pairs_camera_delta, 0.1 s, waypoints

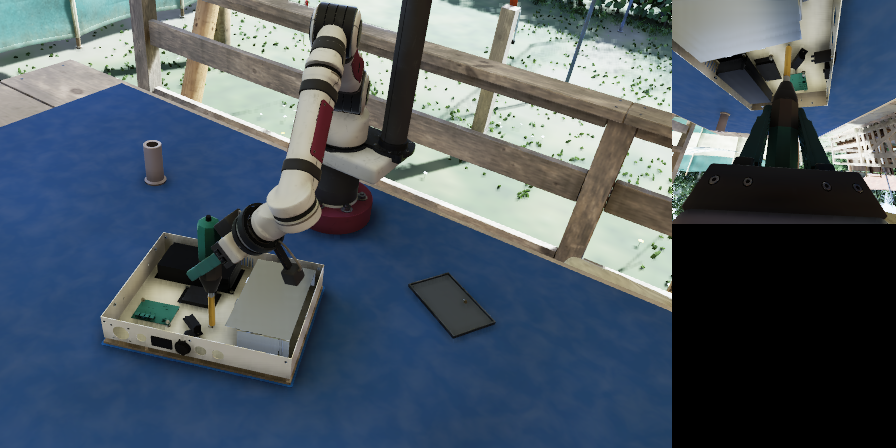R -205 65 947, -62 37 69, -52 46 -72, 34. Camera 768, 9 -81 -58

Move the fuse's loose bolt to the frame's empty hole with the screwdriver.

position x=-1 y=+0 z=+1 rotation rx=-0.5 ry=+0.1 rz=+0.0 grip=-34
